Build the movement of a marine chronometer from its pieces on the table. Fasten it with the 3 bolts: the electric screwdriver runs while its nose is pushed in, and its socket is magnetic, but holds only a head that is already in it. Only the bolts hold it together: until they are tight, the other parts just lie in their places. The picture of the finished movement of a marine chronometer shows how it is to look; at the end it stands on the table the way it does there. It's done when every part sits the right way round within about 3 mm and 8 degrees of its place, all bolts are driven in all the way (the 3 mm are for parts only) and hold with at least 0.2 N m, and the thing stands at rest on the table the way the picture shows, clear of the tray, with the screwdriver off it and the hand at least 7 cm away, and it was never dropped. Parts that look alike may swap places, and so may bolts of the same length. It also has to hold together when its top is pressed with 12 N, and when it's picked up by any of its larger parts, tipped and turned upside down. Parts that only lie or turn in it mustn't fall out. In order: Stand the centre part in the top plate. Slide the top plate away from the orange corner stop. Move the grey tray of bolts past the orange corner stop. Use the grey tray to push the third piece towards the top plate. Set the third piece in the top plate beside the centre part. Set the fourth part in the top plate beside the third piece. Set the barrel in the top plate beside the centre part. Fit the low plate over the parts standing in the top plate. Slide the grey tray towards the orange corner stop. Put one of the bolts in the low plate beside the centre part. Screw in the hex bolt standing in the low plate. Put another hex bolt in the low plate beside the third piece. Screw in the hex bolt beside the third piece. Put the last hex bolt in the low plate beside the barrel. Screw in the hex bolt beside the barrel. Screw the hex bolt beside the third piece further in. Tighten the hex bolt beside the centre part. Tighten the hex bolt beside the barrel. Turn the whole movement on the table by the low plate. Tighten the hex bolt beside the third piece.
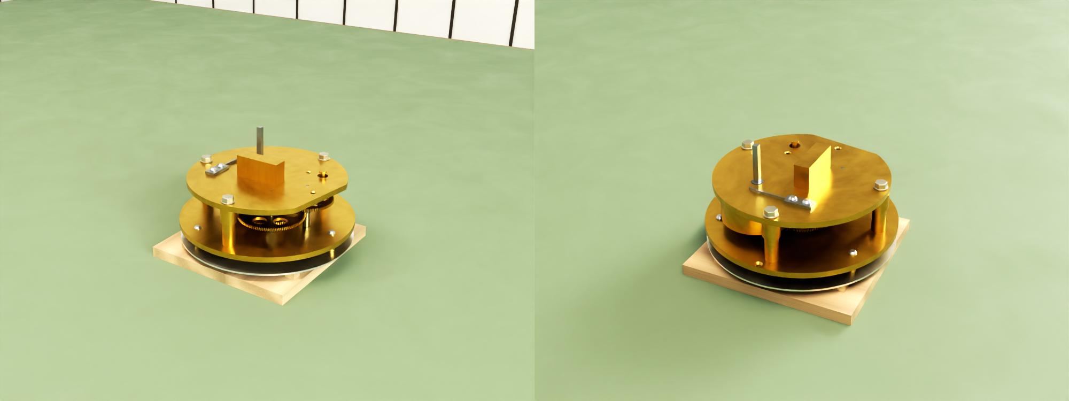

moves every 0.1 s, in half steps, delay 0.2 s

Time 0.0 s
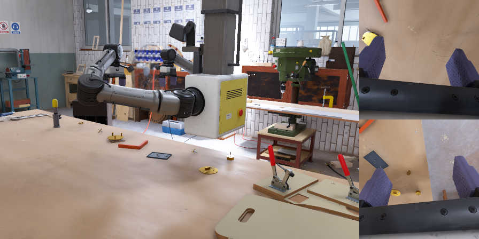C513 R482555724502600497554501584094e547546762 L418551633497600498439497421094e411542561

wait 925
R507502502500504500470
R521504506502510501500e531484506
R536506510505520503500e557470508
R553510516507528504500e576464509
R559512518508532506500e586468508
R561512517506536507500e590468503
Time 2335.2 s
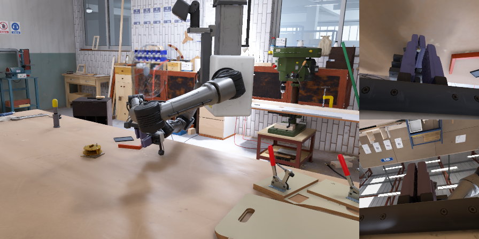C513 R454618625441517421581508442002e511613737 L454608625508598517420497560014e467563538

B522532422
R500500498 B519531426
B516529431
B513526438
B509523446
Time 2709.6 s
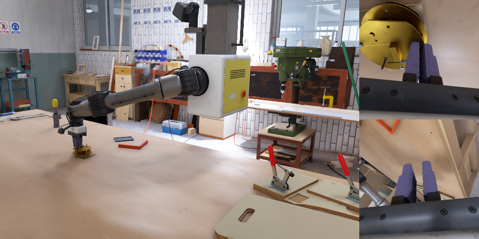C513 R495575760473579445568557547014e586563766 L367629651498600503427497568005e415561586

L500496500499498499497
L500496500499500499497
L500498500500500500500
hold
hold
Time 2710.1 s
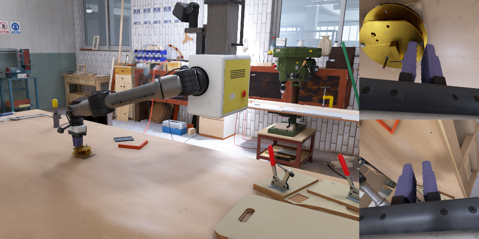C513 R495575760473579445568557547014e586563766 L367628651499600503429497570015e415560586

L500500500500500500497
hold
hold
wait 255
L500488500
L500474500500500500506
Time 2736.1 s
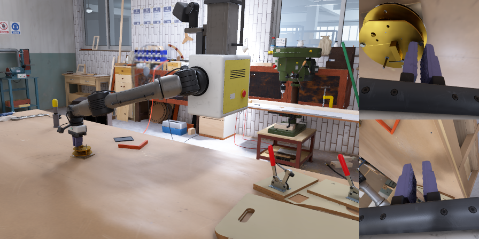C513 R495575760473579445568557547014e586563766 L367628651499600503428497570009e415560586

L500464500500504500500
L504468496500512500500
L507478493500520500500
L512490489500528500500
L515498489500534500500
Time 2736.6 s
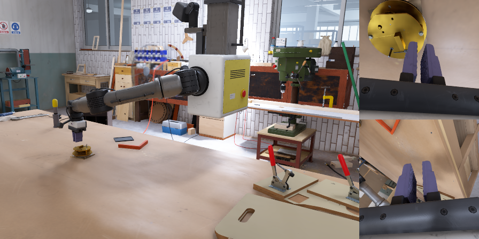C513 R495575760473579445568557547014e586563766 L368621651498600503432497574015e414557583

L515500486500536500500
L515502486499536499500e498492480
L515500486499536499500
L513498488500536500500
L513498488500536500500
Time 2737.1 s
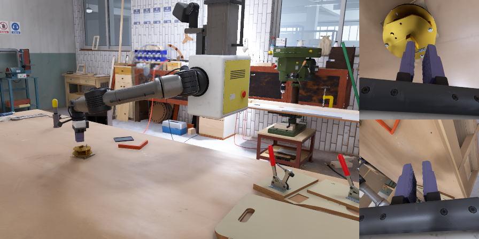C513 R495575760473579445568557547014e586563766 L372621647500600503459497591015e414556578

L513502488500536500500
L513500488500536500500
L513500488500534500500
L513500488500534500500
L513500488500536500500
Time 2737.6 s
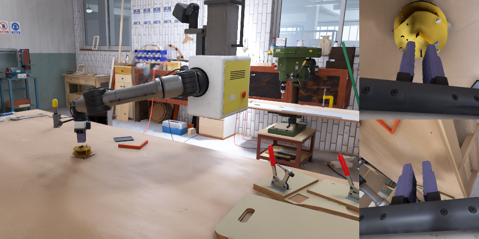C513 R495575760473579445568557547014e586564766 L376621644500600503487497599015e414555573

L513500488501536499500
L513500488501536499500
L513500488500536500500e502490485
L516500488500536500500
L515500486500536500500
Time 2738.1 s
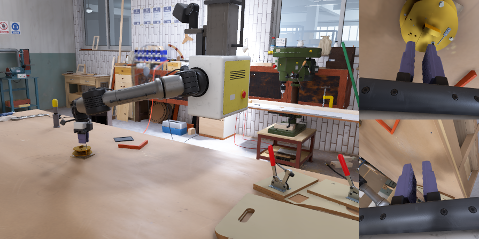C513 R495575760473579445568557547014e586564766 L381620639502600503524497597015e415555568

L515500486499536499500
L513500488499536499500
L513500488500534500500
L513500488500534500500
L510500490500528500500
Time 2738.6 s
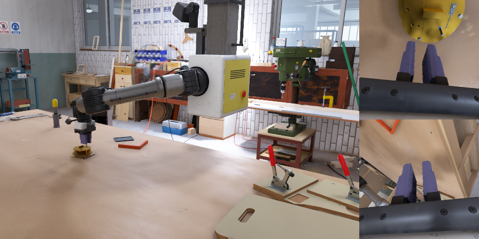C513 R495575760473579445568557547014e586563766 L385620635503600501554497584015e415553564

L507500493500522500500
L504500496500514500500
hold
hold
hold
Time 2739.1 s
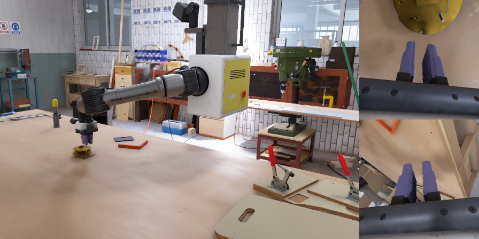C513 R495575760473579445568557547014e586563766 L387620633503600501570497571015e416553560

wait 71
L500502500
L500510500500496500500
L497514503500490500500
L491510505500480500500
L487502507500472500500
L486500508500466500500
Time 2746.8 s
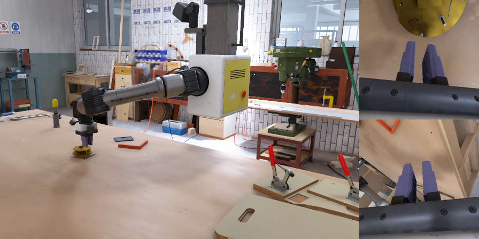C513 R495575760473579445568557547014e586563766 L387622633503600501566497575015e416554561

L483500508500464500500
L484500509500464500500e497498514
L486500508500464500500
L487498507500464500500
L490500504500464500500
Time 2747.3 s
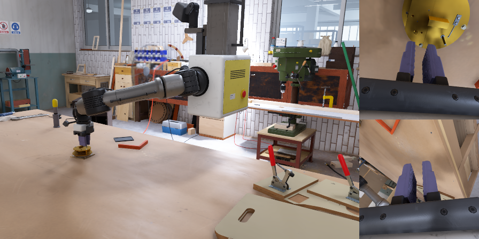C513 R495575760473579445568557547014e586563766 L383623636502600502540497592015e416555564

L494500500500464500500
L497500497500464500500
L499498496500464500500
L500500494500464500500
L500500494500464500500
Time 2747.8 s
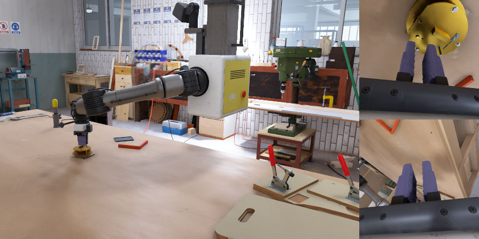C513 R495575760473579445568557547014e586563766 L380622637502600503510497599015e415555566

L500500494500464500500e500494494
L502500496500464500500
L502500496500464500500
L502502496500464500500
L502500496500466500500
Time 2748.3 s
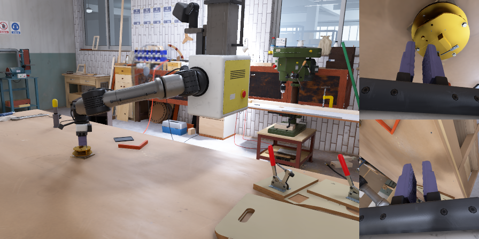C513 R495575760473579445568557547014e586563766 L380622637501600503477497597015e416555564

L502500496500466500500
L502500496500464500500
L503500494500464500500
L503500494500468500500
L503500497500474500500
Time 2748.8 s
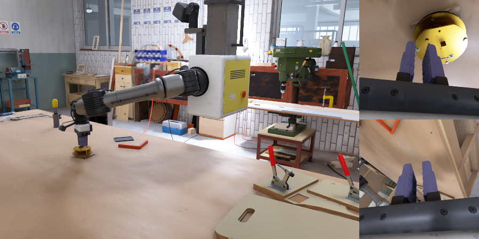C513 R495575760473579445568557547014e586563766 L379622636499600504444497583015e416556563

L500500500500480500500
hold
hold
L500500500500500500500
hold
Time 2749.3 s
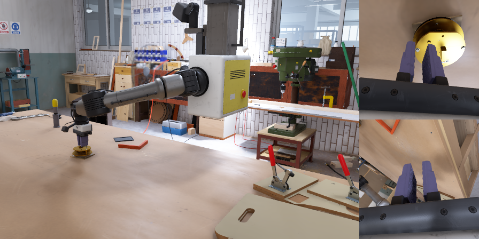C513 R495575760473579445568557547014e586563766 L379622635499600503430497571015e416556562

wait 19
L500500500500500500505
L500504500
L501512499
L503516500
L501518501499500501497
L500518503
L500518500
L500512500
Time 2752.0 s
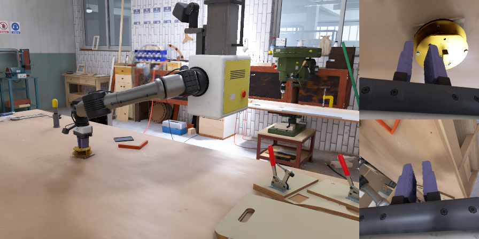C513 R495575760473579445568557547014e586563766 L379625635498600503430497571020e416557563

hold
L500500500
hold
hold
hold
hold
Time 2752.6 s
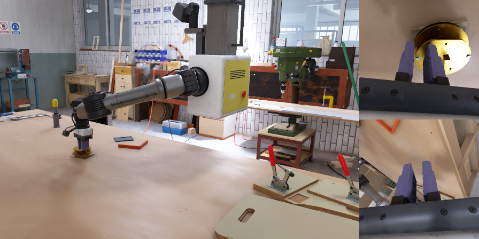C513 R495575760473579445568557547014e586563766 L379628635498600503430497571018e417559563

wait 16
L500500500499496499497
L501500499500478497500e499494501
L503500497501456499500
L507500493500428500500
L513502493500408500497
L514500498500398500500
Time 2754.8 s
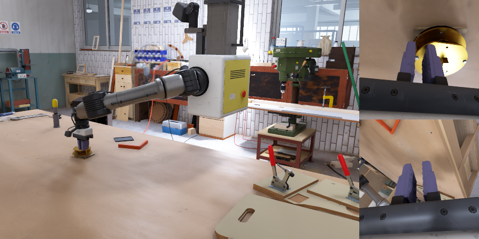C513 R495575760473579445568557547014e586563766 L379628635498600503416497554015e417558563

L514500500500394500500e503502492
L513500502500394500500
L511500503500396500500
L511502506500396500500
L511502509500394500503e501506501
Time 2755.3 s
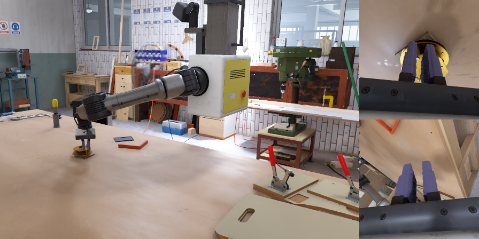C513 R495575760473579445568557547014e586563766 L380628633496600501404497472012e418559561

L508500512501394499500
L507500513501396499500
L505500514500396500500
L502500514500394500497e500506511
L498500513500394500500
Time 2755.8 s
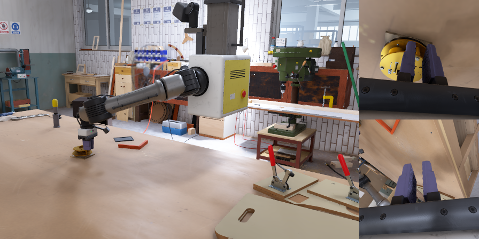C513 R495575760473579445568557547014e586563766 L383628633498600498477497403015e418562561

L497500511500398500500
L497500508500418500500
L497500508500440500500
L496502504500468500500
L499504501500488500500
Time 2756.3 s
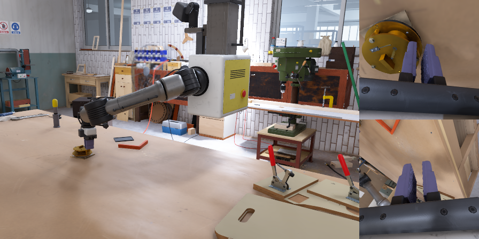C513 R495575760473579445568557547014e586563766 L385628635500600497558497419012e418564564

L499504499
L500504500500500500503
L500502500
L500500500500502500497
L500500500
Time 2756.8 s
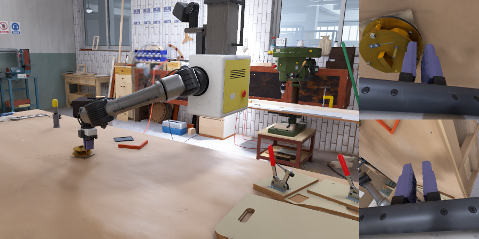C513 R495575760473579445568557547014e586563766 L385629635501600497566497425012e418565565

L500500500500500500497
hold
L500500500500500500497
L500500500500500500497
L500500500500500500497
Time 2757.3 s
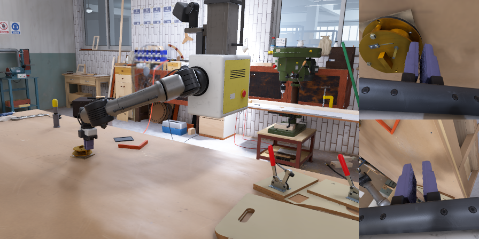C513 R495575760473579445568557547014e586563766 L385629635500600497566497425007e418566565

hold
hold
L500500500500500500497
L500500500500504500500
L502500496500522500500e497490497
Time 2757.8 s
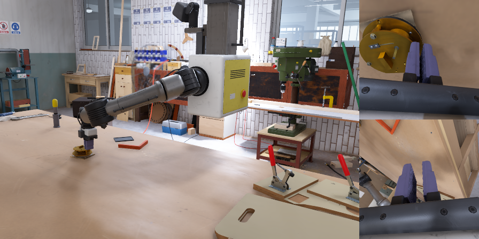C513 R495575760473579445568557547014e586563766 L385629635500600497566497425005e418566565

L503500494500546500507
L505500490500576500500
L503500486500598500500
L500500486500608500500
L499500487500610500500e496486490
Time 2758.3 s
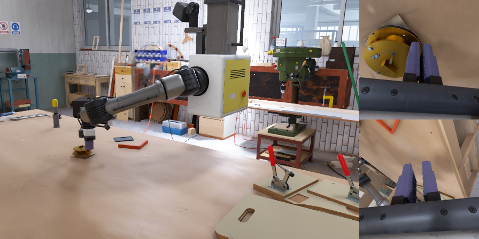C513 R495575760473579445568557547014e586563766 L384629634499600497538497408005e418564564

L496500487499612501500
L493500487499612501500
L490500490500612500500
L490500493500610500500
L487500495501610501500e497488503
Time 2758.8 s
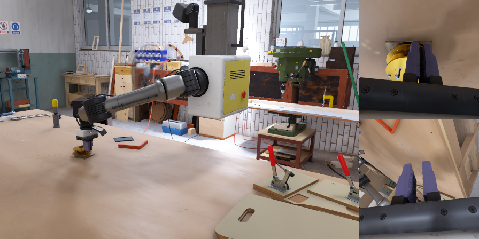C513 R495575760473579445568557547014e586563766 L382629632497600499434497425005e418561561

L487500498501610501500
L486500500500612500500
L486500502500612500500
L489500505500610500500
L490498507501608501500e494490511
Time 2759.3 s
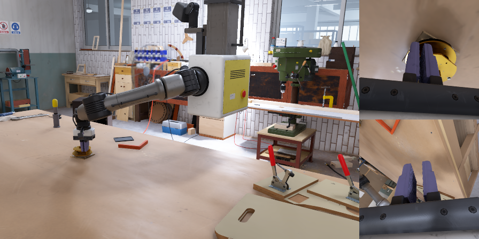C513 R495575760473579445568557547014e586563766 L379629633498600502401498516005e417559561

L493498507501588501500
L494498505500564500514
L497498503500536500505
hold
hold
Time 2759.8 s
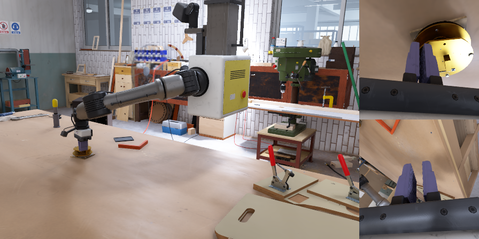C513 R495575760473579445568557547014e586563766 L379629635499600502438498579005e416558564

hold
L500496503
L501494501500500500507
hold
L500496500
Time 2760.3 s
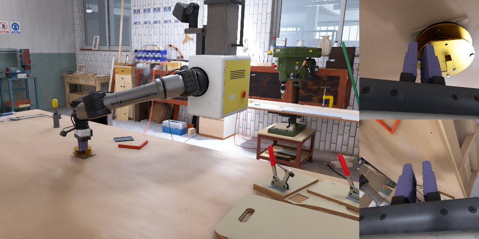C513 R495575760473579445568557547014e586563766 L379629635499600503443498582010e416558564

hold
hold
hold
hold
hold
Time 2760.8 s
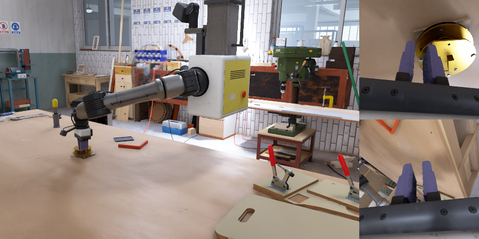C513 R495575760473579445568557547014e586563766 L379628635499600502443498582017e416558564

hold
hold
hold
hold
hold
L500500500
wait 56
L500500500500490500497
L499500501501470499500
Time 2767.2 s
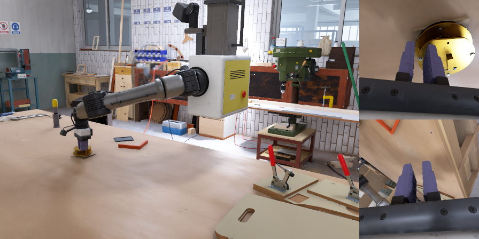C513 R495575760473579445568557547014e586563766 L379628636499600503443497582017e416558564

L501500501501444499500
L507500499500418500497
L511500495499402501500e503500489
L511500495500396500500
L511500498500396500500
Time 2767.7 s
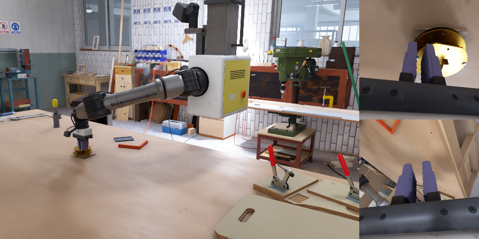C513 R495575760473579445568557547014e586563766 L379628636499600503416497555011e417559564

L513500499500394500500
L514500503500394500500e502502496
L512500507500394500503
L510500510500394500500
L508500509500394500500
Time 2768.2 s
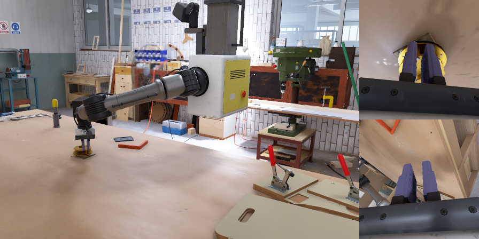C513 R495575760473579445568557547014e586563766 L380628633496600501404497472011e417560561

L508502509500394500500e501506504
L505502511500394500497
L502500514500396500500
L500500514500396500500
L498500513500404500500e500506511
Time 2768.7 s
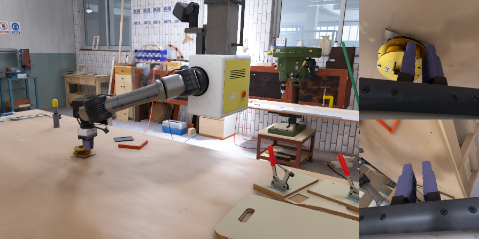C513 R495575760473579445568557547014e586563766 L383628633497600497479497402014e418562563

L498500510500424500500
L496500507501450501500
L497504503500476500500
L500504500
L500504500500500500503
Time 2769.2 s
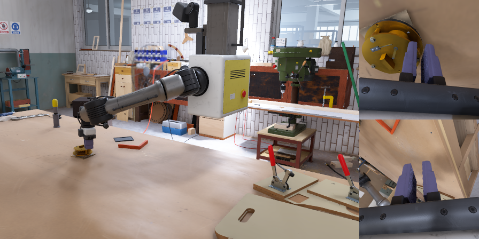C513 R495575760473579445568557547014e586563766 L384628635500600496549497413011e418564565

hold
L500502500
L501500499500500500497
L501500499500500500497
L500500500
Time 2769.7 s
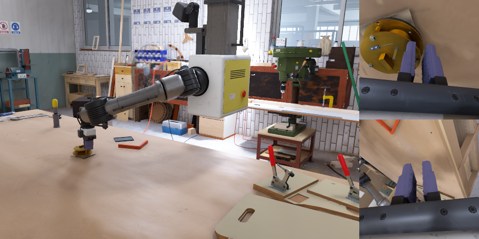C513 R495575760473579445568557547014e586563766 L384629635500600496554497416014e418565566

hold
L500500500500500500497
L500500500
hold
hold
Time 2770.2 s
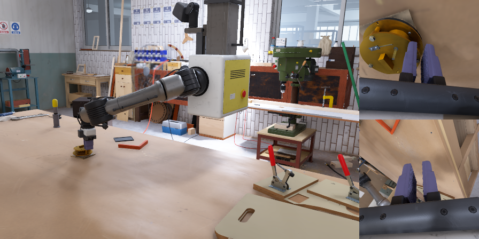C513 R495575760473579445568557547014e586563766 L384629635500600496554497416011e418565566

L500500500500500500497
hold
L500500500500510500500
L503500497500532500507
L503500494500558500500
